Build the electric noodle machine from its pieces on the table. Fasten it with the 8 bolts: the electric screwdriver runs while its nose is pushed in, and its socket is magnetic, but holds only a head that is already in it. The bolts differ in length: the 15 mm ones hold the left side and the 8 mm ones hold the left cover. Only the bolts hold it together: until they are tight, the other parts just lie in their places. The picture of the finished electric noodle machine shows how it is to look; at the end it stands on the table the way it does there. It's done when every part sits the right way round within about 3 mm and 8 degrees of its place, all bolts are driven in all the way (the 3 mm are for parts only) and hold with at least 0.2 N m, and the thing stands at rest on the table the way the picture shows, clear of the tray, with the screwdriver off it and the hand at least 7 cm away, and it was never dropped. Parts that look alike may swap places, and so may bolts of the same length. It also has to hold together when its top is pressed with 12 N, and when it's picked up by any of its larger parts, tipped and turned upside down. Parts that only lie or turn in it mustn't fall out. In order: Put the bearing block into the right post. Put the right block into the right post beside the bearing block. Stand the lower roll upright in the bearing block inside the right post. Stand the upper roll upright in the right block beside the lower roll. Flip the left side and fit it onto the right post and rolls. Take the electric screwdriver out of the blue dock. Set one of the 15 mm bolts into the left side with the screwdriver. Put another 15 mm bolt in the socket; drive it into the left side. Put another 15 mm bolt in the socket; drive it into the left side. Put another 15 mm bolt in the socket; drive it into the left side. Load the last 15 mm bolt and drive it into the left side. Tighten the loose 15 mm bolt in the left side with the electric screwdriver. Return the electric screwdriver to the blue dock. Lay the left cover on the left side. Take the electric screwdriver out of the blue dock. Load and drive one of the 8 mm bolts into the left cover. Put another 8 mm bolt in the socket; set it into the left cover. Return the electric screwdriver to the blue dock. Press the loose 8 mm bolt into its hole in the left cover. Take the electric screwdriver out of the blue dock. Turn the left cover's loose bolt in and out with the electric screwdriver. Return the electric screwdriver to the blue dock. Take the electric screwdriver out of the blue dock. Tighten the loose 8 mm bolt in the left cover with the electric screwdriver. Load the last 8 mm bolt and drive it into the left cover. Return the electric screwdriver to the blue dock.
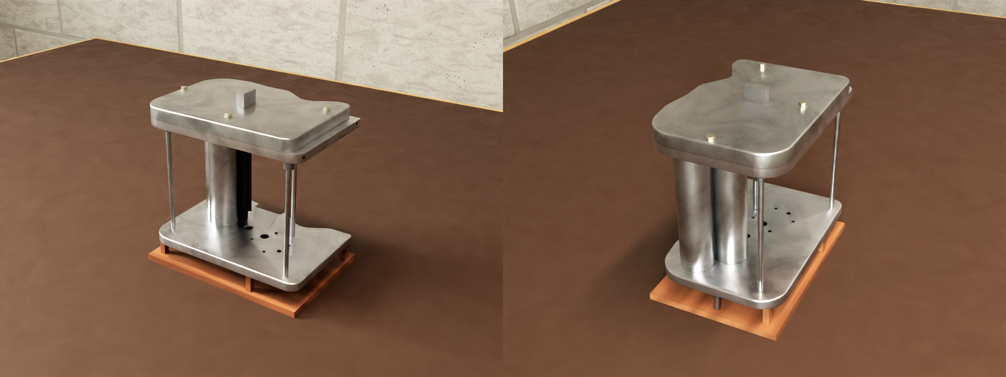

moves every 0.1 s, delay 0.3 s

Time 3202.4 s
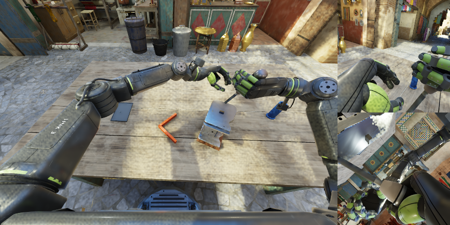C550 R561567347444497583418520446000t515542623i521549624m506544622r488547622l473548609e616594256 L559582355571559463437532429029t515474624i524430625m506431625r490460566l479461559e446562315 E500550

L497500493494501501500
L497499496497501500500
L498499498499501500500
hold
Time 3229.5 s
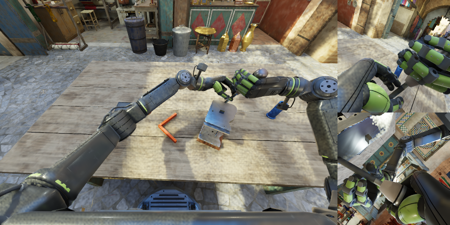C550 R561567347444497583418520446000t515542623i521549624m506544622r488547622l473548609e616594256 L565586345572544446434518427018t515470624i524437626m506436625r490460566l479461559e456585307 E500550

Lm500503499r500500497l501499497
Lt500493498m500502500
Lt501491497i500504499m500502499r500500497l500500498
Lr500500497l500500498
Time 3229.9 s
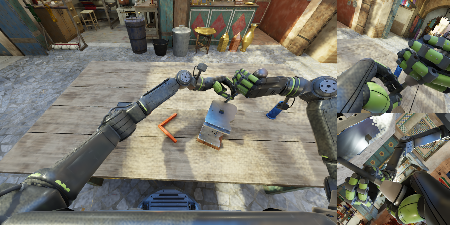C550 R561567347444497583418520446000t515542623i521549624m506544622r488547622l473548609e616594256 L565586344572544446434518427007t516464623i523442624m506441623r490460562l479461556e456585307 E500550

Lt501489497i499504499m500503499l500500498
Li499504499r499499498l500499498
Ri498479488
Li499505499m500504499r500499499l500499499
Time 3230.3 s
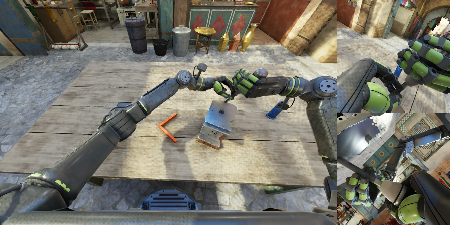C550 R561567347444497583418520446000t515542623i521549624m506544622r488547622l473548609e616594256 L565586345572544446434518427007t516464623i524442624m506442623r491460559l479460553e456585307 E500550

Lt501489496r500499499l500499499
hold
Lr500499499l500499499
Lr500499499
hold
Lr499499499
hold
hold
Lr500499500
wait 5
Li500505498
hold
hold
Lm499503499
hold
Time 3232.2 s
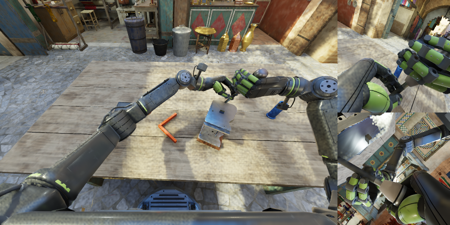C550 R561567347444497583418520446000t515542623i521549624m506544622r488547622l473548609e616594256 L565586345572544446434518427006t516464623i523443625m506442624r490457556l478458551e456585307 E500550

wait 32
Li499506498
hold
hold
hold
hold
hold
hold
hold
Lm501503499
hold
hold
hold
Lt502489497
Rt503525488
hold
hold
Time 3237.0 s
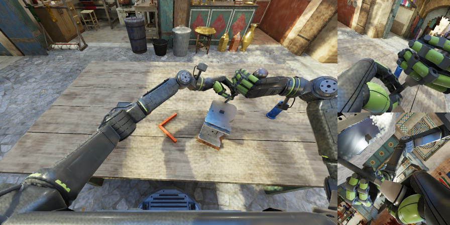C550 R561567347444497583418520446000t515542623i521549624m506544622r488547622l473548609e616594256 L565586345572544446434518427006t516464623i524443625m507442624r490457556l478458551e456585307 E500550

Lt501489496
hold
hold
hold
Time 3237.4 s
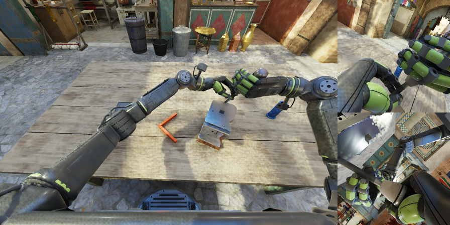C550 R561567347444497583418520446000t515542623i521549624m506544622r488547622l473548609e616594256 L565586345572544446434518427006t516464624i524443625m507442624r490457556l478458551e456585307 E500550

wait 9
Lt502483494i498508497m499505498
Lt504473488i497514494m499510495r500500501l500501501
Lt504470485i497515493m499512494
Lt504469485i497517493m499513494
Lr500500499
Ll501499499
Rt504525489
hold
Rt504525488
hold
hold
Ri498478487
hold
hold
hold
hold
L499499499501496499500e494500501
L498499498501491497500e483500502
L498499498501491496500i498515493
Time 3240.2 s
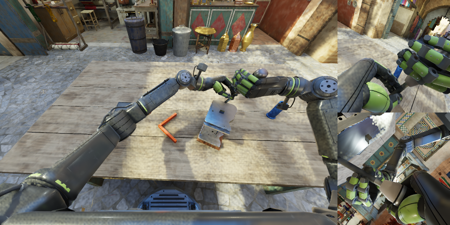C550 R561567347444497583418520446000t515542623i521549624m506544622r488547622l473548609e616594256 L565586345572544446434519427005t516463624i522444625m506443624r490457556l478458551e456585307 E500550

hold
hold
hold
hold
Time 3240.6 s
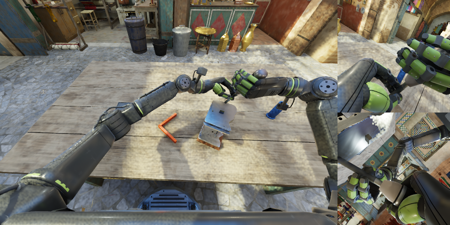C550 R561567347444497583418520446000t515542623i521549624m506544622r488547622l473548609e616594256 L565587344578542454442522422004t516463624i522444625m506443624r490457556l478458551e451586308 E500550

Lt503471486i498515493m499514493
Lt502475488i498514494
Li498514494m499510495
Lt502475487i498513495
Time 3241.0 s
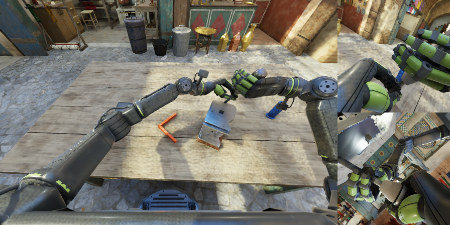C550 R561567347444497583418520446000t515542623i521549624m506544622r488547622l473548609e616594256 L567587343578542453441522422000t517457622i522448623m506447623r490457556l478458551e451587307 E500550

Lm499510494
Li496513494m500510494
Li496514494
Lt502475487i497514493
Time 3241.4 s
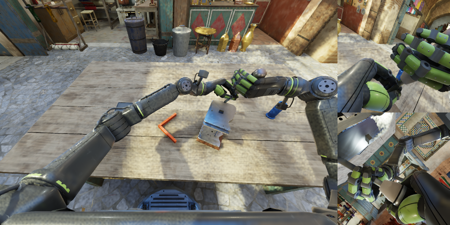C550 R561567347444497583418520446000t515542623i521549624m506544622r488547622l473548609e616594257 L567587343578542453442522422000t517456622i524449624m505449623r490457556l478458551e451587307 E500550

hold
hold
R500500498 Lt502474487
Li492513494
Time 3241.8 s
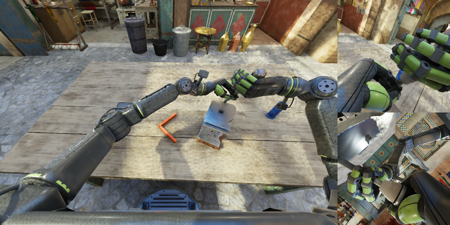C550 R561567347444497583418520446000t515542623i521549624m506544622r488547622l473548609e616594257 L567587343578542453442522422000t516455622i525449624m504450623r490457556l478458551e451587308 E500550

hold
Li492514493
hold
Lt503474486
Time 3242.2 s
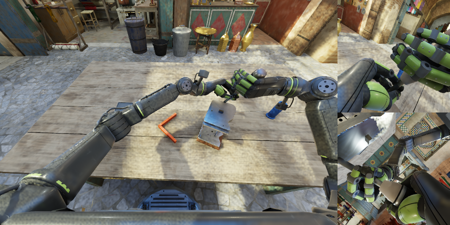C550 R561567347445497583418520446000t515542623i521549624m506544622r488547622l473548609e616594257 L567587343578542453442521422000t516455622i527450623m505451623r490457556l478458551e451587308 E500550

L492496507i494516492m501509495
Li495516492
Lt504474486m499511494
Lt503473486i494517492
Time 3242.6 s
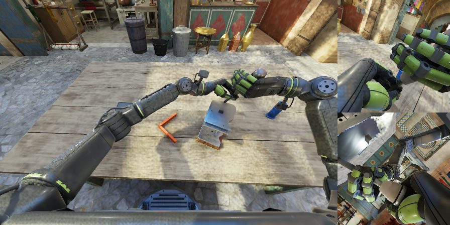C550 R561567347445497583418520446000t515542623i521549624m506544622r488547622l473548609e616594257 L567587343578542453441522422000t516455622i524450624m505451623r490457556l478458551e451587308 E500550

hold
Li495518491
hold
Lm498511493
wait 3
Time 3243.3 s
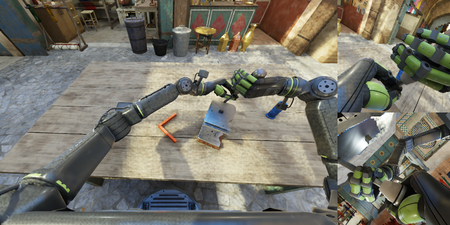C550 R561567347445497583418520446000t515542623i521549624m506544622r488547622l473548609e616594257 L567587343578542453442522422000t516456623i523449624m507451623r490457556l478458551e451587308 E500550

hold
Lm501511493
Rt503525488
hold
Li496519490
hold
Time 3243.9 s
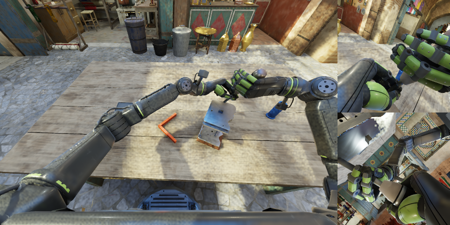C550 R561567347445497583418520446000t515542623i521549624m506544622r488547622l473548609e615594257 L567587343578542453442522422000t515455623i523449624m504451623r490457556l478458551e451587308 E500550

hold
hold
Lt504473486
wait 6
Li496520490
hold
hold
hold
hold
hold
Li496520489
hold
hold
hold
Li495520489m500510494
hold
hold
Lt504474487m501510493
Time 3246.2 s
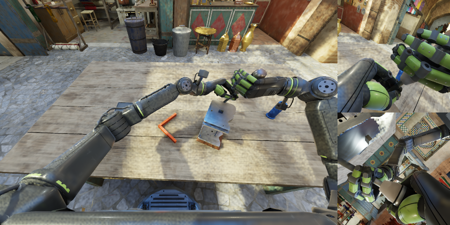C550 R561567347445497583418520446000t515542623i521549624m506544622r488547622l473548609e615594256 L567587343578542453442522422000t516456623i523450624m505452623r490457556l478458551e451587307 E500550

Li495520489m501511493
Lm501510493
Lt505473486
hold
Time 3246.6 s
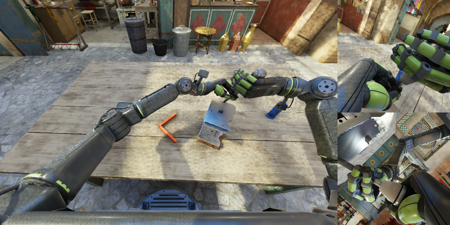C550 R561567347445497583418520446000t515542623i521549624m506544622r488547622l473548609e615594256 L567587343578542453442522422000t515456623i523450624m505452623r490457556l478458551e451587307 E500550

hold
hold
hold
hold
hold
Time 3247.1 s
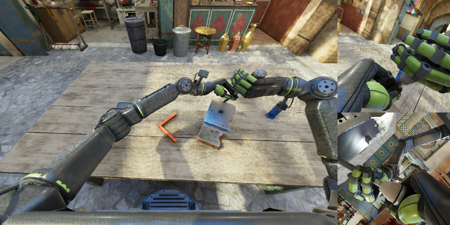C550 R561567347445497583418520446000t515542623i521549624m506544622r488547622l473548609e615594256 L567587343578542453442522422000t515456623i523450624m505452623r490457556l478458551e451587307 E500550

hold
hold
hold
hold
hold
Li495521488
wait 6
Lt505474487
Rl499500500 Li495521488
hold
hold
Rl501500500
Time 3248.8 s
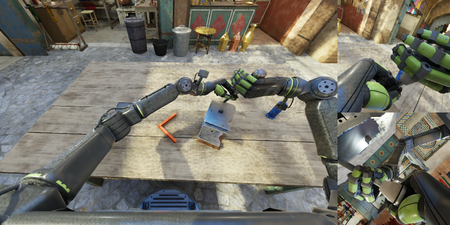C550 R561567347445497583418520446000t515542623i521549624m506544622r488547622l472548609e615594256 L567587343578542453442522422000t515456623i523450624m505452623r490457556l478458551e451587307 E500550

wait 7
Lm500510494
hold
hold
Lt504470484i496517491m499510493
hold
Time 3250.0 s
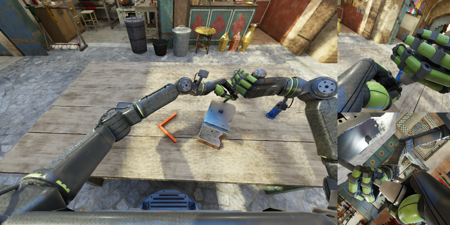C550 R561567347445497583418520446000t515542623i521549624m506544622r488547622l473548609e615594256 L567587343578542453442522422000t516456623i523450624m505452623r490457556l478458551e451587307 E500550

Lt507471484i495520489
hold
Lt503470484i495518491
hold
Lt506471484i494521488
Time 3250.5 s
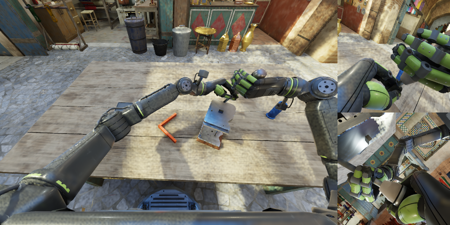C550 R561567347445497583418520446000t515542623i521549624m506544622r488547622l473548609e615594256 L567588343578542453442522422000t517456623i523450624m507452623r490457556l478458551e451587307 E500550

hold
hold
Lt503470484i495519491
hold
Rl499500500
Lt506471484i495522488
Lm497511493
Rl501500500
Lt503470483i495519490
hold
Lt506470484i494522488
hold
Li493522488
Lt502470483i494519490
hold
Lt506470484i494522488
hold
hold
Lt503470483i495519490
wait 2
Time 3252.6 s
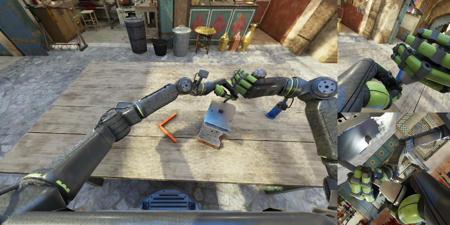C550 R561567347445497583418520446000t515542623i521549624m506544622r488547622l473548609e615594256 L567588343578542453442522422000t517455623i524449625m507452623r490457556l478458551e451587307 E500550

Lt506470484i494522488
hold
hold
Lt502470483i495520490
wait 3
Lt503470483
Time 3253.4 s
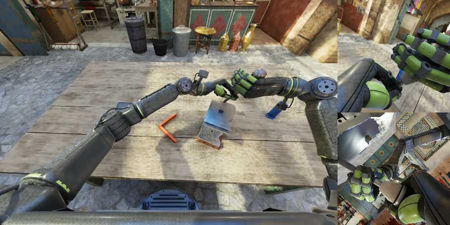C550 R561567347445497583418520446000t515542623i521549624m506544622r488547622l473548609e615594256 L567588343578542453442522422000t517455623i523449625m507452623r490457556l478458551e451587307 E500550

hold
hold
hold
hold
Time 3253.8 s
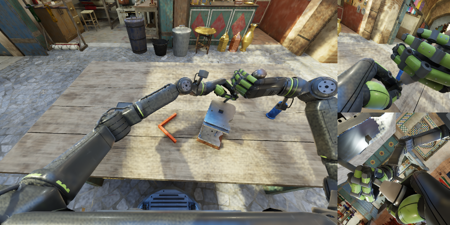C550 R561567347445497583418520446000t515542623i521549624m506544622r488547622l473548609e615594256 L567588343578542453442522422000t517455623i523448625m507452623r490457556l478458551e451587307 E500550

hold
hold
hold
hold
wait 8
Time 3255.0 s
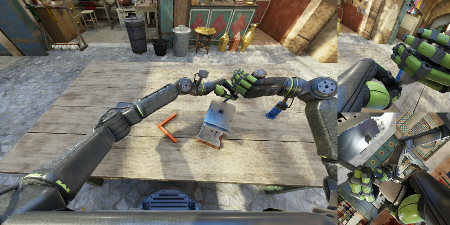C550 R561567347445497583418520446000t515542623i521549624m506544622r488547622l473548609e615594256 L567588343578542453442522422000t517455623i523448625m507452623r490457556l478458551e451587307 E500550

L493495505
L495495504e497493504
L496495503
L496495503
Lt502477489i497515493m498508495
Lt500492497i499505498m499503499
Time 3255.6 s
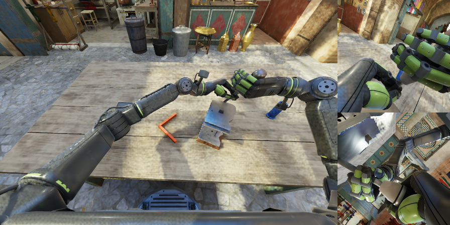C550 R561567347445497583418520446000t515542623i521549624m506544622r488547622l473548609e615594256 L567587343578542454442522422000t517455623i523449625m507453623r490457556l478458551e450586308 E500550

Lt500501500i499499500m500499500
Lt499503500i498497500m500497500
Lt499504500i500495500m501495500
Rl499500500 Lt499516500i500485500m501481500r500502504l500502504
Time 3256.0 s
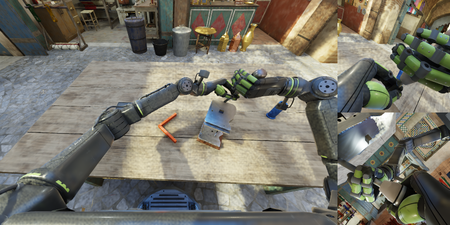C550 R561567347445497583418520446000t515542623i521549624m506544622r488547622l473548609e616594256 L567587343578542454442522421000t517456624i524448625m507452624r490457556l478458551e450585308 E500550

Lt498522499i500485500m499481499r500501504l500501503
Lt498520499i500487500m498480499r500502507l501502506
Rl501500500 Lt499507500m498492501l500501503
Lt500499500m499499501r500500503l500500503
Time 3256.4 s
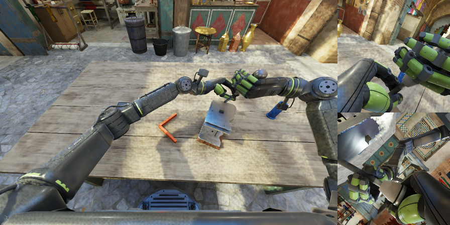C550 R561567347444497583418520446000t515542623i521549624m506544622r488547622l472548609e616594256 L566586344579542454443522421014t516468624i523438625m509439624r490458558l478459553e450585308 E500550

Lt500496501r500500502l500500502
Lr500500502
hold
Lm500501501r500500502l500500501
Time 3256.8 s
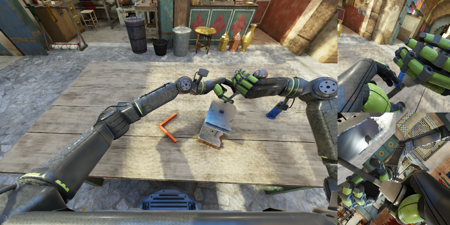C550 R561567347444496583418520446000t515542623i521549624m506544622r488547622l473548609e616594256 L566586344579542454443522421036t515479624i524429625m507427625r490459563l478460557e450585308 E500550

R499498499
L498498500l500501501
L497497500e499493503
L495497502500501501500
L493496503500502501500
L492496504499503501500e500496502
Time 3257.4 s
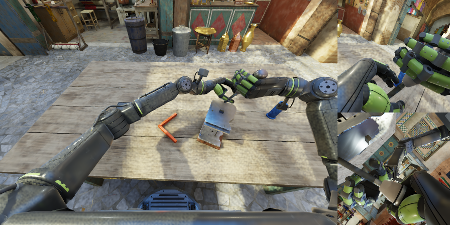C550 R561567347444496583418520446000t515542623i521549624m506544622r488547622l473548609e616594256 L566586344579542454442522421034t515478624i524429625m506429626r490459566l478461559e450585308 E500550

L491495505499503501500
L490495507500503501500
L489493507500503501500
L490493507500503501500
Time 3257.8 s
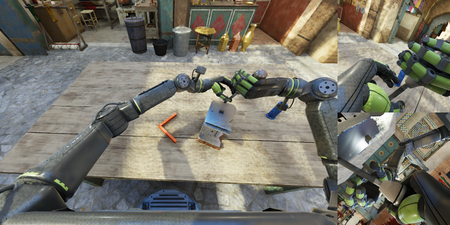C550 R561567347444496583418520446000t515542623i521549624m506544622r488547622l473548609e616595256 L564586345577542452440521423034t515478624i524429625m506429626r490459566l478461559e449582309 E500550

L491493506500503501500e502490503
L493494503500503501500
L494495502e499491503
hold
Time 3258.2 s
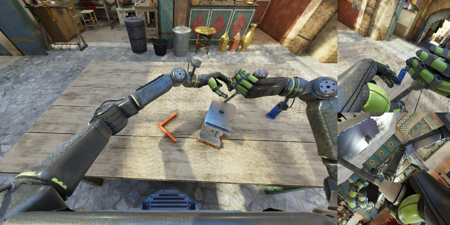C550 R561567347444496583418520446000t515542623i521549624m506544622r488547622l473548609e616594256 L560583349574543448436519425034t515478624i524429625m506429626r490459566l478461559e449580310 E500550

hold
hold
hold
hold
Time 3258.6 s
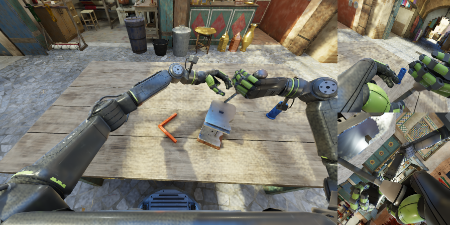C550 R561567347444496583418520446000t515542623i521549624m506544622r488547622l473548609e616595256 L558582350572544446434519427034t515478624i524429625m506429626r490459566l478461559e449577311 E500550

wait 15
Ri498478487
hold
hold
Rt502524488
hold
hold
hold
Rm499497499
hold
Rt503524489
hold
hold
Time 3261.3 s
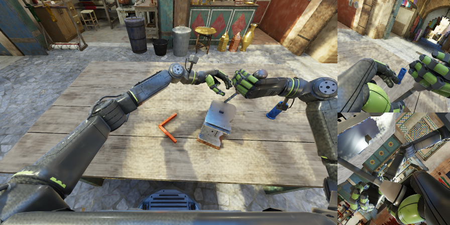C550 R561567347444496583418520446000t515542623i521549624m505543622r488547622l473548609e616595256 L558582350572544446434518427034t515478624i524429625m506429626r490459566l478461559e449577311 E500550

hold
hold
hold
hold
hold
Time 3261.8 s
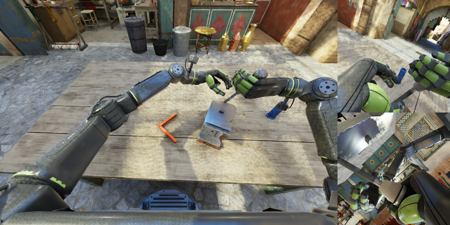C550 R561567347444496583418520446000t514542623i521549624m504543622r488547622l473548609e616595256 L558582350572544446434518427034t515478624i524429625m506429626r490459566l478461559e449577311 E500550

hold
hold
Ri498478487
Rt504524489
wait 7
Rt505525489
hold
Ri498477487
Rt505525488
Rm501497499
hold
hold
Rm500497498
hold
hold
hold
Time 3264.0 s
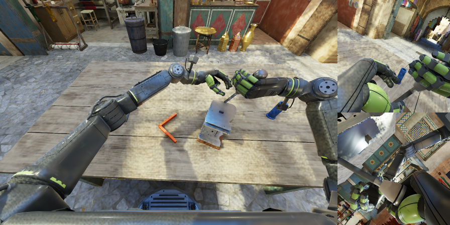C550 R561567347444496583418520446000t515542623i521549624m505543622r488547622l473548609e616595256 L558582350572544446434518427034t515478624i524429625m506429626r490459566l478461559e449577311 E500550

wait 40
Lt500499500i500501500m500502500
L499498500501500500500t500490500i500510500m500506500
L499498501503499500500
L500498504506499500500t500495500i500505500m500506500
L501498507509498500500i500501500m500502500
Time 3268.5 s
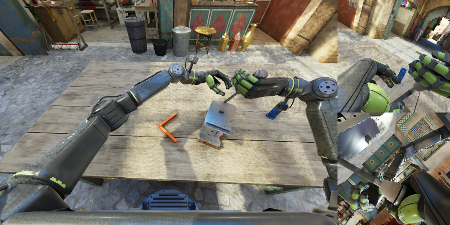C550 R561567347444496583418520446000t515542623i521549624m505543622r488547622l473548609e616595256 L558582350572544446434519427032t515477624i524429625m506430626r490459566l478461559e449577311 E500550

Rt504524489 L502497510512497500500t501493498i500504499m500505498r500500499l501500499e503491503
L503496511514497500500t501485496i499508498m499507497r500500497l501499497
L502498513515497501500t502481493i499510497m499509496e503492502
L503501512515496501500t501486495i499507498r500500497l501500497e504493502
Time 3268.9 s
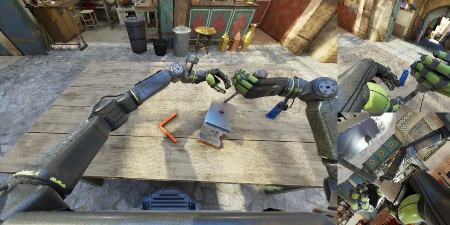C550 R561567347444496583418520446000t515542623i521549624m505543622r488547622l473548609e616595256 L559582352573548451436524427018t515470625i524437625m506436626r490459566l478461559e449576311 E500550

L503505512515496501500t499510504i501495502m501497503r500500502l500500502e504496501
L503509512515497500500t499513505r500500502l500500502e506500499
L502517512515497500500l500500503
L502521512515496500500m500498500r500500501e509508496
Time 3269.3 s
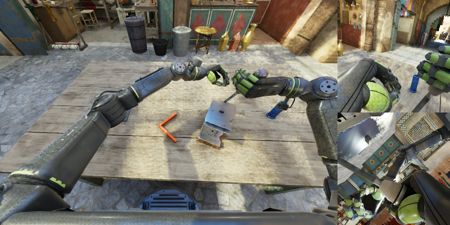C550 R561566347444496583418520446000t515542623i521549624m505543622r488547622l473548609e616594256 L560582359574558466439539431000t516454620i523445623m506445622r490459563l479460556e450572312 E500550

L503524512514496501500l500500501e510509495
L504525511514497501500e514512494
L503526509513497500500
L502522508512497500500e515514492
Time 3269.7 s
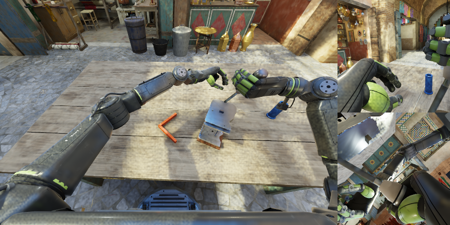C550 R561567347444496583418520446000t515542623i521549624m505543622r488547622l473548609e616594256 L562589365575564483442553439012t515466624i524440626m507440626r490459565l479461559e453574311 E500550

L501518506509498500500
L500511503507499500500
L499506501504499500500
hold
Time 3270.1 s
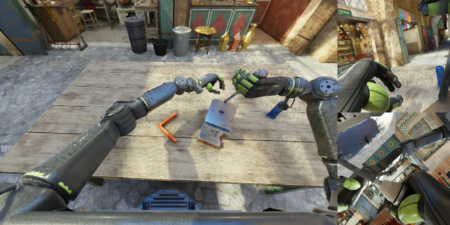C550 R561567347444496583418520446000t515542623i521549624m505543622r488547622l473548609e616594256 L564601371575566500444564448013t515467625i524440626m506439625r490459566l479461559e459581308 E500550

hold
hold
hold
hold
